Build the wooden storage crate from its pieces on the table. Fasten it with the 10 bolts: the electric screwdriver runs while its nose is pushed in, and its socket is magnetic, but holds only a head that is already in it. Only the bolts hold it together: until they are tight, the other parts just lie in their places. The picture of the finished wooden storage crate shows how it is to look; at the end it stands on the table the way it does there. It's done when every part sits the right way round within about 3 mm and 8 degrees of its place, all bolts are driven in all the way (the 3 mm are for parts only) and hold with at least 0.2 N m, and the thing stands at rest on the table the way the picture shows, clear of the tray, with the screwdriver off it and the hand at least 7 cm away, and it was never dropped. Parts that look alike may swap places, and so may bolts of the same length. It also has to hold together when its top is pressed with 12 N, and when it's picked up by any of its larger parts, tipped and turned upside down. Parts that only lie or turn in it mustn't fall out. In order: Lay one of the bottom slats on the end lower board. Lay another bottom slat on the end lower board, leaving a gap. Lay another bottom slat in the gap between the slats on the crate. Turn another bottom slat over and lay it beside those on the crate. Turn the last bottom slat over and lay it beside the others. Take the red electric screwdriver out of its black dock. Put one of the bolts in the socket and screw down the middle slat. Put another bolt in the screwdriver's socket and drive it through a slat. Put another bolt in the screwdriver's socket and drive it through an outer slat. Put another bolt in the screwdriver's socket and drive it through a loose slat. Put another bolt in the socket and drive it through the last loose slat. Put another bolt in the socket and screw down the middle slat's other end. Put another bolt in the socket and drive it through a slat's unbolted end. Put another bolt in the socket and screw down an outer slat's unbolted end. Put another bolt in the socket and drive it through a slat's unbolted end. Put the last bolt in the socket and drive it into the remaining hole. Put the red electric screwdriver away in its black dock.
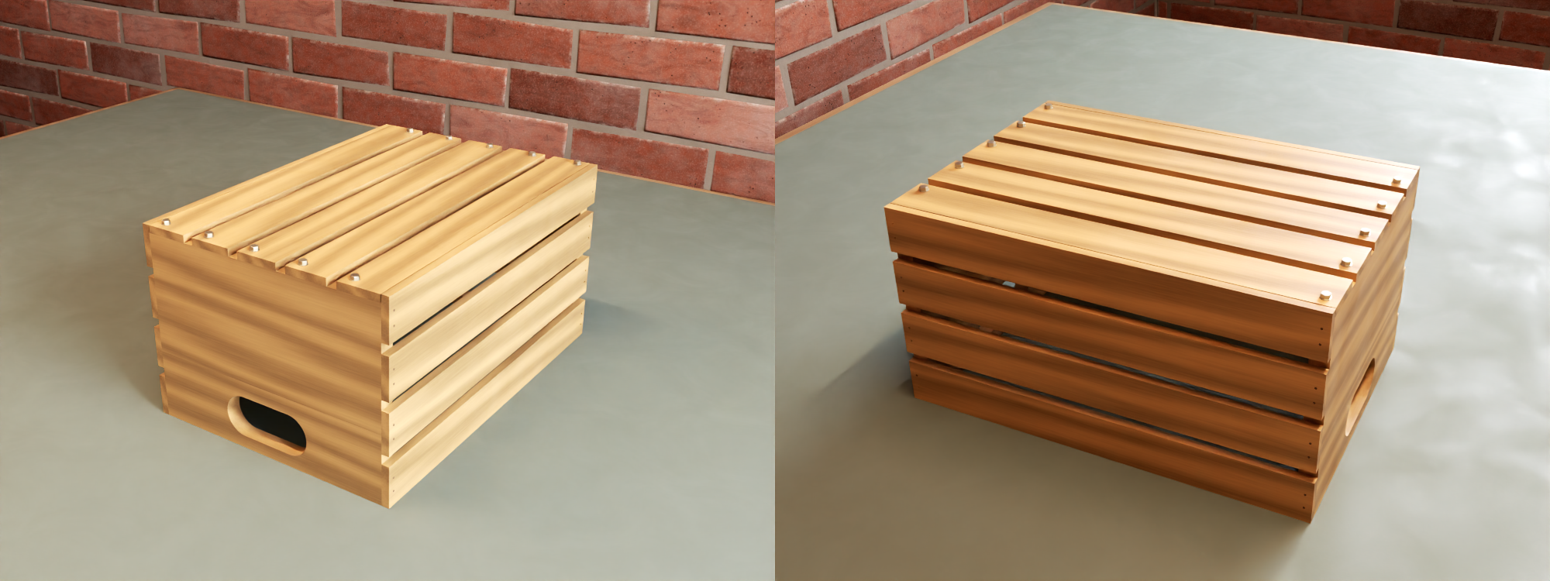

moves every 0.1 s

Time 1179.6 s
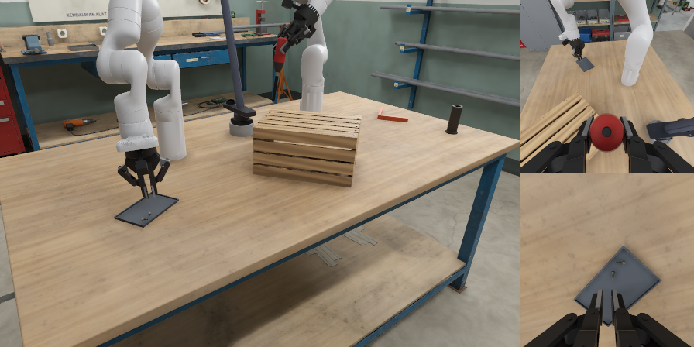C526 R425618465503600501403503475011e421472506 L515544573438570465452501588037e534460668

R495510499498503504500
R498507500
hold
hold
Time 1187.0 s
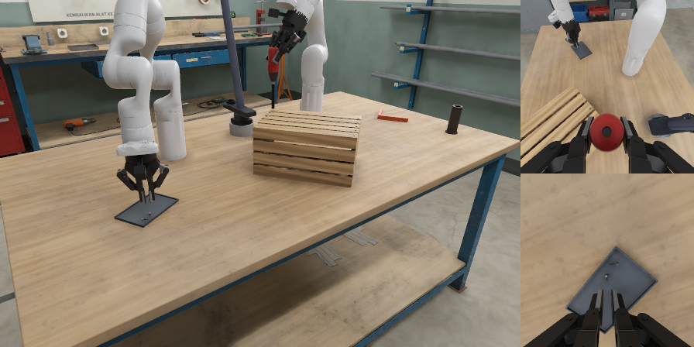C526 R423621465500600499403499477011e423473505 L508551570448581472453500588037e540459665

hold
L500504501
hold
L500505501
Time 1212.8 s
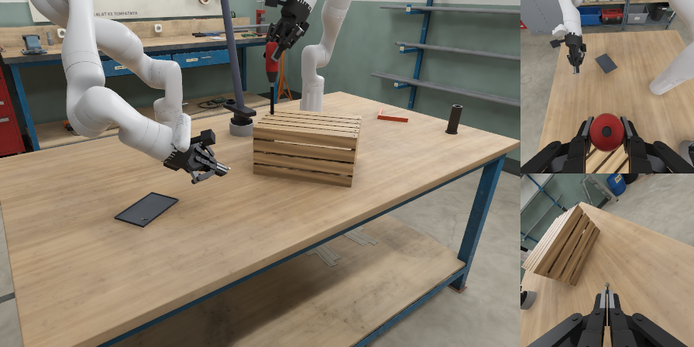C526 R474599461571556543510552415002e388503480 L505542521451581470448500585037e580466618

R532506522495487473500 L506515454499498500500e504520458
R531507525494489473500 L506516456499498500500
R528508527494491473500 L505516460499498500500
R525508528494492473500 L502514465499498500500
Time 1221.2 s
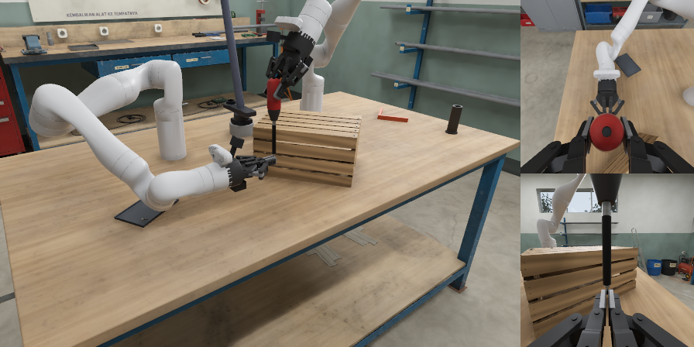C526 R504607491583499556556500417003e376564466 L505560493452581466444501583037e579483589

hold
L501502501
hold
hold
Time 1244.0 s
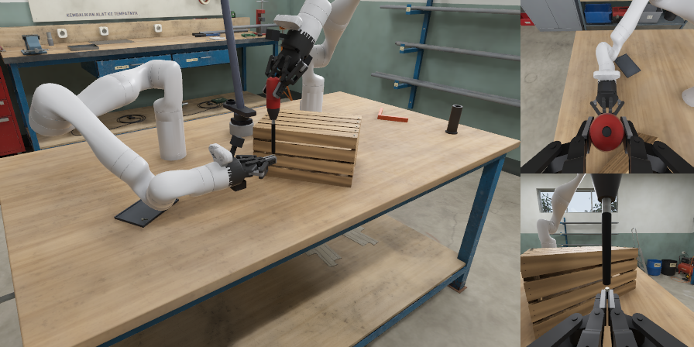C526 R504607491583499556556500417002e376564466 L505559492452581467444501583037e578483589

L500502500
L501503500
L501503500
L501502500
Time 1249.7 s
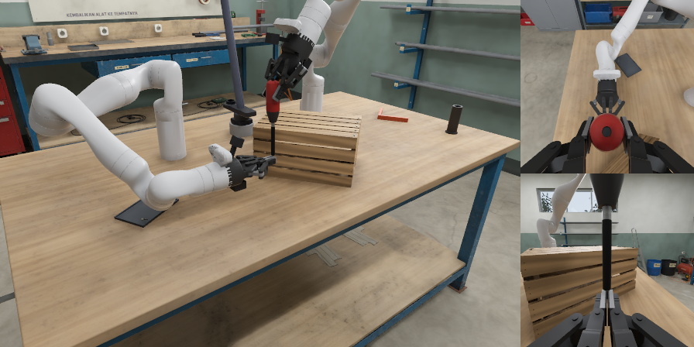C526 R504607491583499556556500417002e376564466 L505561492452581467444501583037e578484588

L501505501
L502506501
L502506501
L502506501
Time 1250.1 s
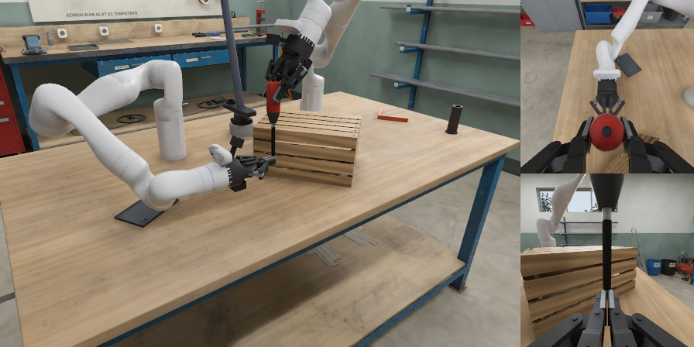C526 R504607491583499556556500417002e376564466 L505561492452581466444501583037e578484589

hold
L501506501
hold
L500504500
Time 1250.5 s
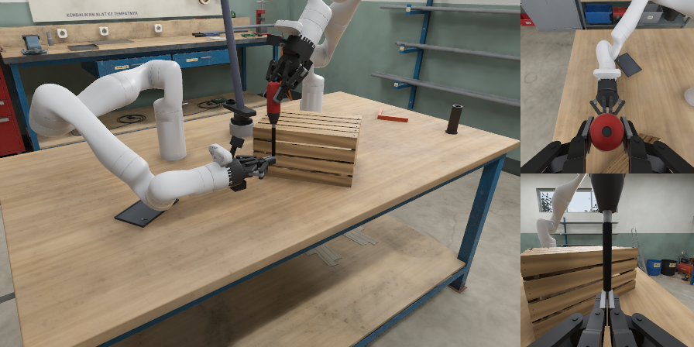C526 R504607491583499556556500417002e376564466 L505562492452581466444501583037e579484589

L500502500
L500499500
hold
L500501501
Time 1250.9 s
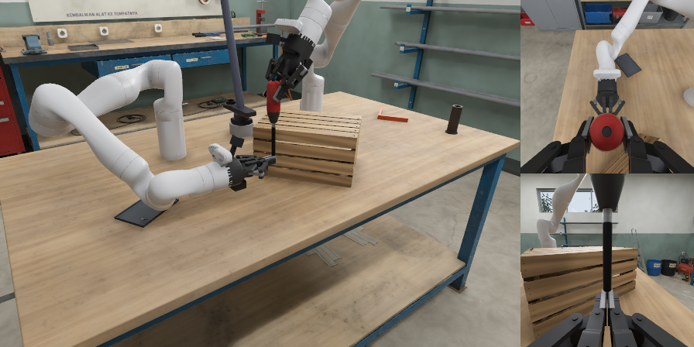C526 R504606491583499556556500417002e376564466 L505561492452581467444501583037e578484589

hold
hold
hold
hold
hold
hold
hold
hold
R500499500
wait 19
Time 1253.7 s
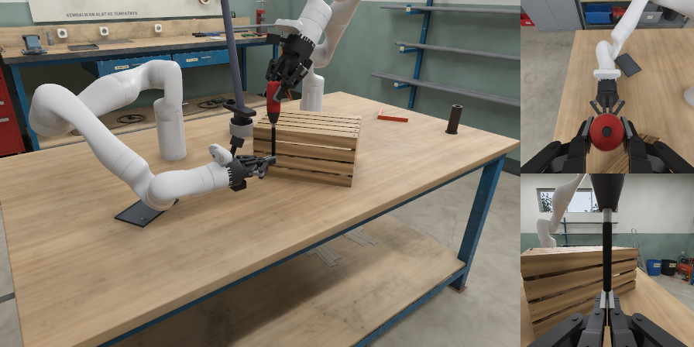C526 R504607491583499556556500417002e376564466 L505561492452581467444501583037e578484589

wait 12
R500499500500500500514
R500499500500500500513
hold
hold
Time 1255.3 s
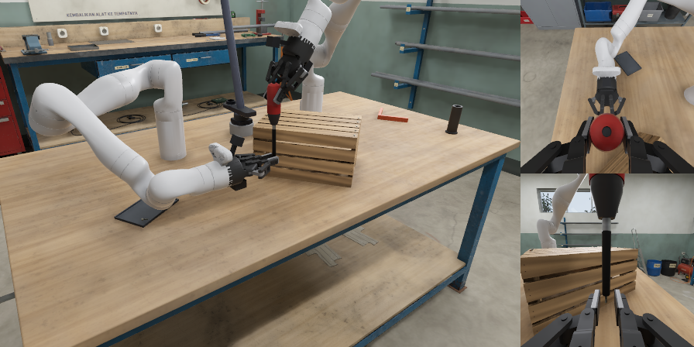C526 R504606491583499556556500417020e376563466 L505563492452582467444500583037e578484588

hold
hold
hold
R500501500
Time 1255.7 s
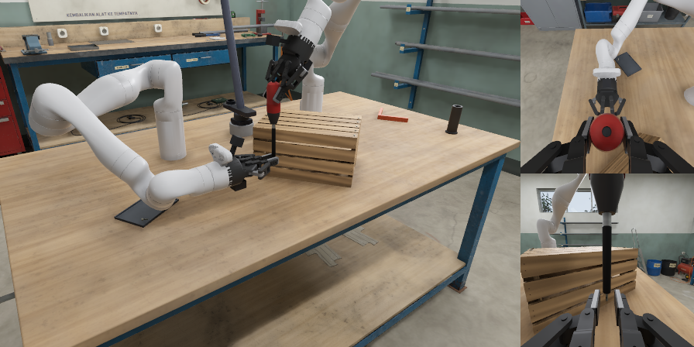C526 R504606491583499556556500417019e376564466 L505562492452581467444501583037e578484588

hold
hold
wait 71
R499500499
R493500495 L500494500
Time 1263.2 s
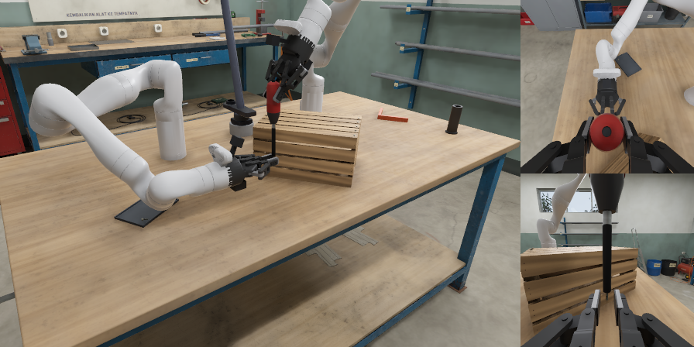C526 R504607491583499556556500417019e376564466 L505562492452581467444501583037e578484588

R486500490501500501500 L500487501e501499501
R480498486506501509500 L500477507
R477496487511501519500 L502471516499500501500
R477496487514503524500 L501469529498501503500
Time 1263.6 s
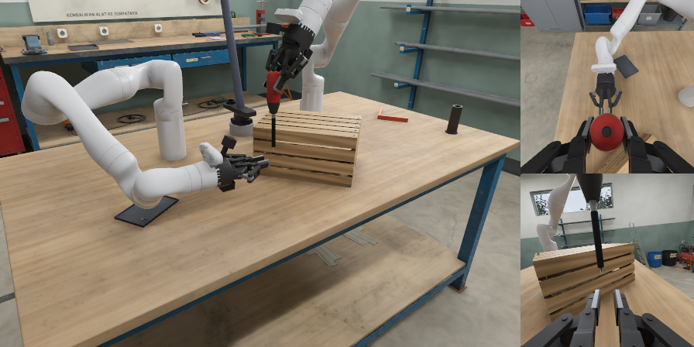C526 R497606486583506555554514417019e374554467 L505553496452581467444501583037e579480593

R480498490516504525500 L500471539497502504500
R482500491516505525500 L498476547497502505500
R483499491515506525500 L497481550497502504500e513478549
R482500492515507524500 L497488550498502504500
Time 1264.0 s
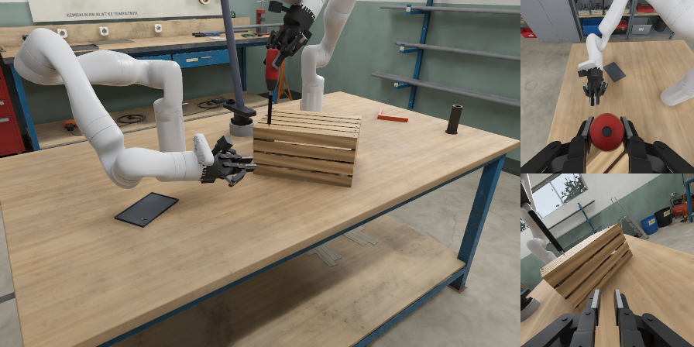C526 R488605482582523553536551422019e377532470 L505543514446576464446502584037e584470612

R481500492514508524492 L498492548499502504500
R481501492514509524500 L500495543499501503500
R482500491514510523500 L500498539498501503500
R482502490514511523500 L500501534498502503500
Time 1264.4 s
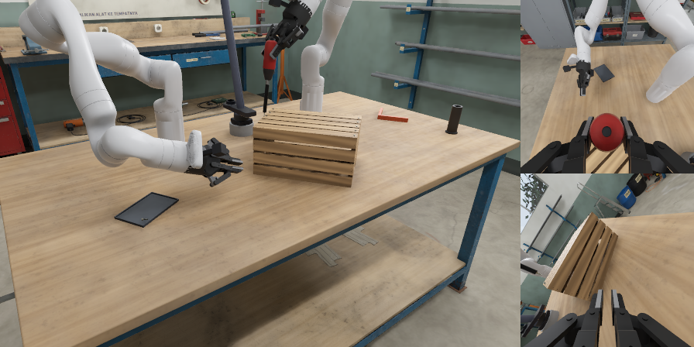C526 R481605479578538549508572432011e383514475 L504541531442573462447501585037e586464632

R482502490513512523500 L502503528499502503500e509498524
R482503491513513522500 L503504522
R479503491512514522500 L503505516
R479502491511515522500 L502505509
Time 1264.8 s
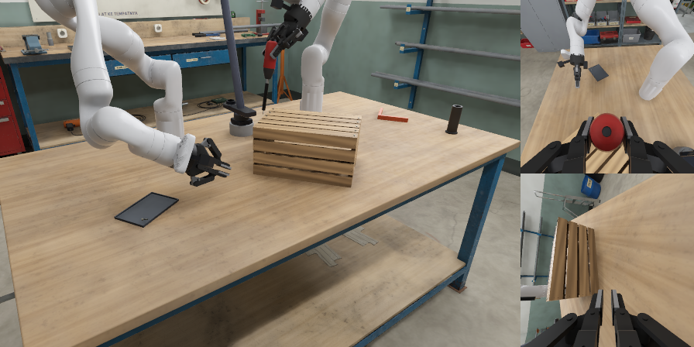C526 R472607475571555544466581453011e391501481 L505543543439570462448501586037e588463640

R480501491511516521500 L501504503
R481502492511517520500 L500502500500500501500
R480502491510517520500
R481502491509517520500
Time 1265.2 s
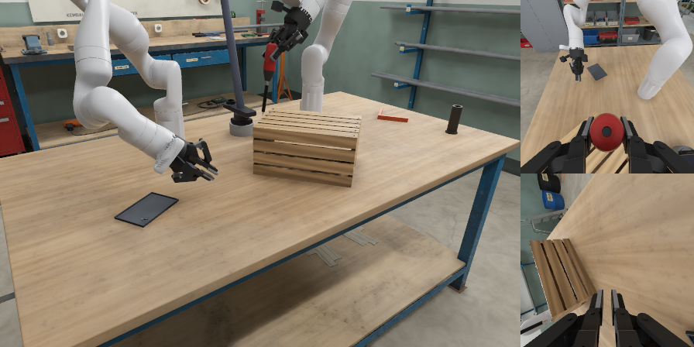C526 R463607471563568537434572479011e400491487 L505544544439570462448501586037e589463640

R481503491509518519500
R481503492508519518500
R480503492507520518500
R481503491507520517500
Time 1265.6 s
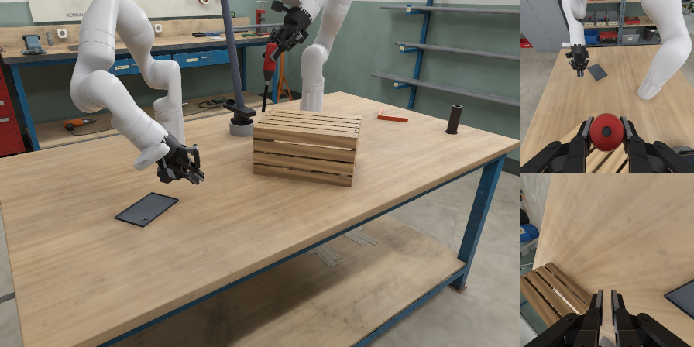C526 R455609468552580530415552509011e408484492 L505544544439570462448501586037e589463640

R481503491507520517500
R482504492506521517500
R483503492504521516500
R482504492504522515500
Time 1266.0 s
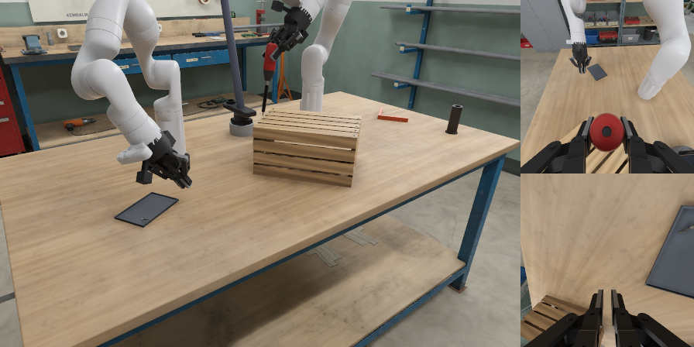C526 R447610464541588524413529540011e416480496 L505544544439570462448501586037e589463640

R483503491503522515500
R483504492503522514500
R484504492502522514500
R483506493501523513500
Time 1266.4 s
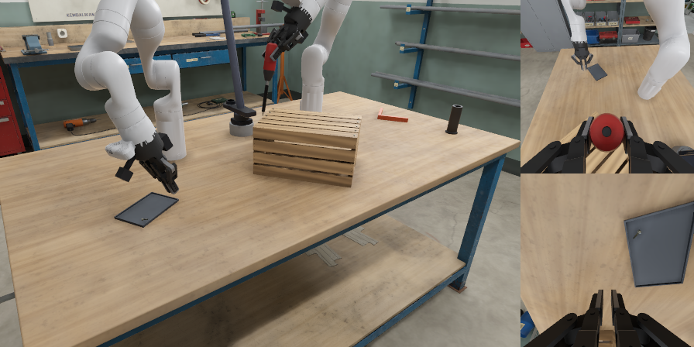C526 R439612461529594517428510569011e423478499 L505544544439570462448501586037e589463640

R485506493500522512500
R485506493500523512500
R488505495500523512500
R487506494499523512500
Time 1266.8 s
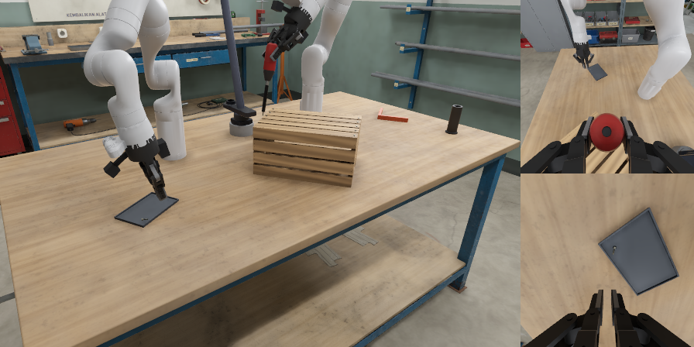C526 R433614458517598509455499589011e432477501 L505544544439570462448501586037e589463640

R486508494498523511500
R486510494497524511500
R486511494496523510500
R490512495497516507500
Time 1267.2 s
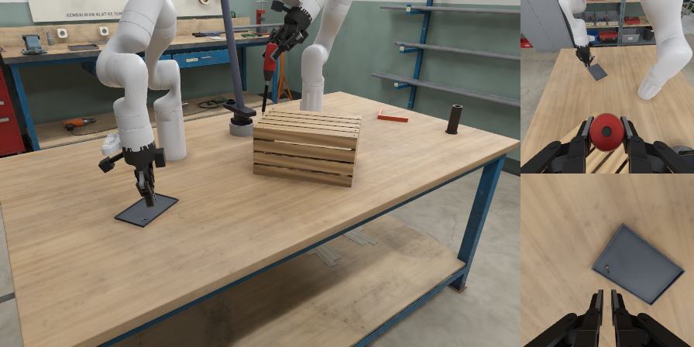C526 R427618456503600502489498599011e441478502 L505544544439570462448501586037e589463640

R494511497499509504500
R498507499
R499502500499501501500
hold
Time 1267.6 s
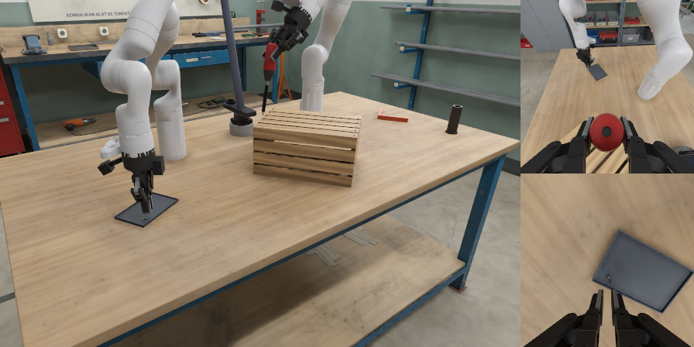C526 R425621455500600501497499600011e444480500 L505544544439570462448501586037e589463640

hold
hold
R500500500
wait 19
L500501500
L500504499
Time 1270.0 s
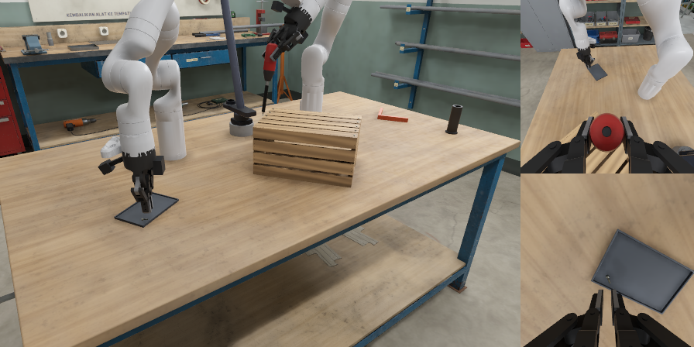C526 R426621455500600501497499600011e444480500 L505545544439570462448501586037e589463640

L500507500
L501506500
L501505500
L500504499
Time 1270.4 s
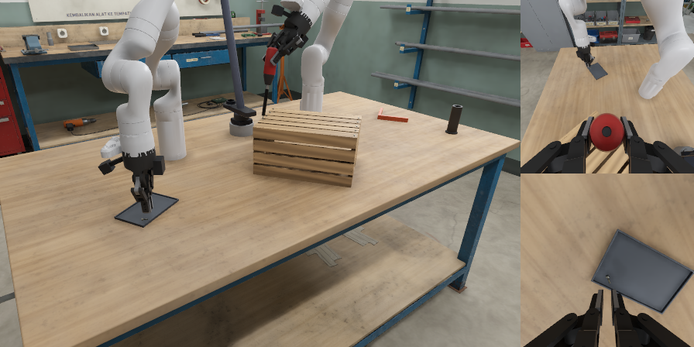C526 R426621455500600501497499600011e444480500 L505548544439570462448501586037e590464639

L500503500
L500502500
L499503499500500498500
L494502496502500496500
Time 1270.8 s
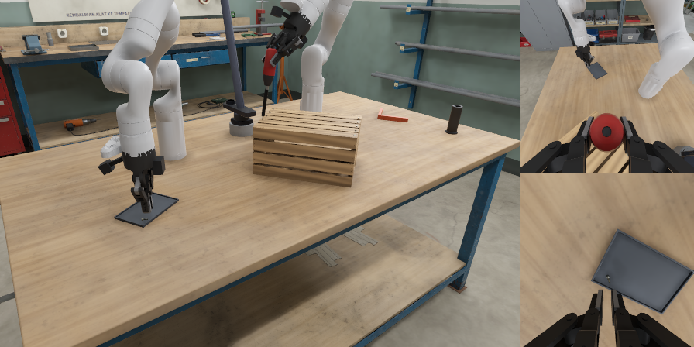C526 R426621455500600501497499600011e444480500 L505548543439570463449500586037e590464638

L491501494503500494500
L489501494504500493500
L489500493503500493500
L489498493503500493500
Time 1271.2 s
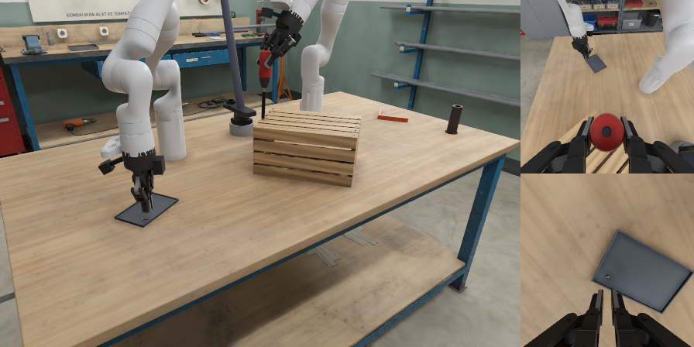C526 R426621455500600500497500600011e444480500 L500549541447578468449500586037e581462632

L492498494503499495500
L496498497501499497500
L499499499
hold
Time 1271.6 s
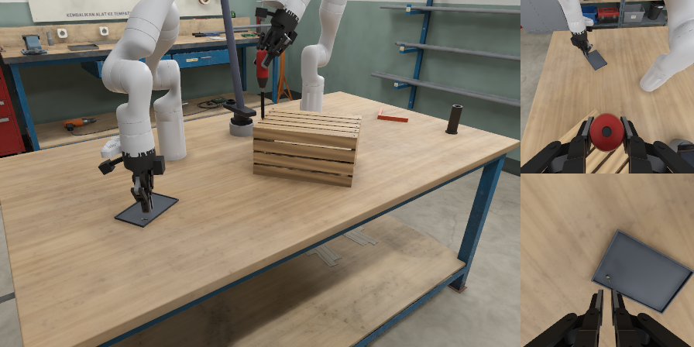C526 R426621455500600500497499600011e444480500 L498549540450581470448500586037e577462629

hold
hold
hold
L501501500
